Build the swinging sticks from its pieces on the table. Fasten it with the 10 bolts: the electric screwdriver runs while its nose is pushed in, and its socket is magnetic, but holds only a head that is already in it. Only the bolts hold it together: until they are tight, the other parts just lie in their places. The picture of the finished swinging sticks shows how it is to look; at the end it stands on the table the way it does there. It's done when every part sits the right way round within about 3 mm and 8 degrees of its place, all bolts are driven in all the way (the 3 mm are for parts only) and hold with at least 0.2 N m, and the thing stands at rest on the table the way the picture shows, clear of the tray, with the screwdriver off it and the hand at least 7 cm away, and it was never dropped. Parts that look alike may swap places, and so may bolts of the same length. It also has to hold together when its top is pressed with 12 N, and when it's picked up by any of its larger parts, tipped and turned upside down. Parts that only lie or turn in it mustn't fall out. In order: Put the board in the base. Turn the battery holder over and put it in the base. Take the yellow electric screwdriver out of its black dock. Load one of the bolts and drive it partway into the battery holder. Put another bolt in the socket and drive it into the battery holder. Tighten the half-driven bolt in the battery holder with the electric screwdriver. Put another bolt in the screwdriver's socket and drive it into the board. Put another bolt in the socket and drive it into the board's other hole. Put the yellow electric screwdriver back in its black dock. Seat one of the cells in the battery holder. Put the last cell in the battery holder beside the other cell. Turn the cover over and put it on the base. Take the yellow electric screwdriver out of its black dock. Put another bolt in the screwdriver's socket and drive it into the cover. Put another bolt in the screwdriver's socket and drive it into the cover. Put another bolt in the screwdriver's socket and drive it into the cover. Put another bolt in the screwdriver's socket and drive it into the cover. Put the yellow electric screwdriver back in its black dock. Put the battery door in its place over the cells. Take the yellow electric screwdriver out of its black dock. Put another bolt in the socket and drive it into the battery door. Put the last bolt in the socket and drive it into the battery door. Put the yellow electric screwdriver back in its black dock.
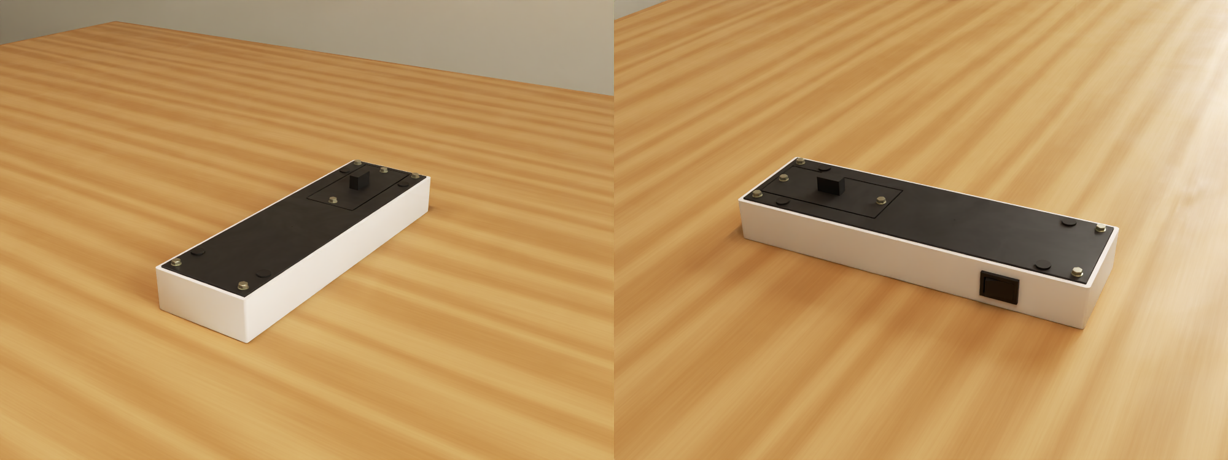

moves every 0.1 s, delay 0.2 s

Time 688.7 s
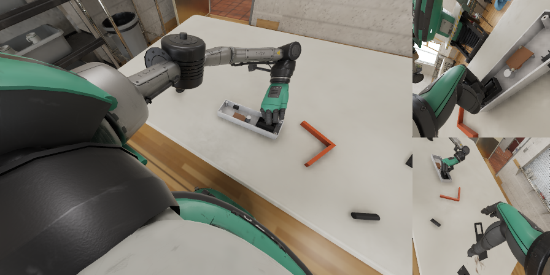C560 R632543249499600500490500599096t515488623i521602625m504606625r487606621l472605602e606552174 L548612332523594476553509584000t521456580i518453624m506456575r490460566l478461560e481546331 E535554

hold
Li500501500
Li500500501
Li500501500
